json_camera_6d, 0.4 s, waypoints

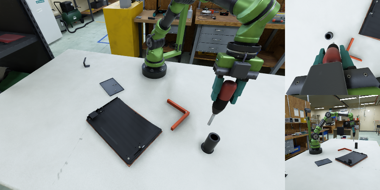R 242 6 410, -4 87 50, -96 -18 22, 41. Camera 542, -2 -73 -69
{"arm": {"position": [0.242, 0.006, 0.410], "rotation": [-0.282, 0.468, -0.838, -0.959, -0.175, 0.224], "gripper": 0.041}}

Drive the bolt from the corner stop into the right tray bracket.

{"arm": {"position": [0.211, -0.048, 0.514], "rotation": [-0.493, 0.407, -0.769, -0.864, -0.331, 0.379], "gripper": 0.031}}
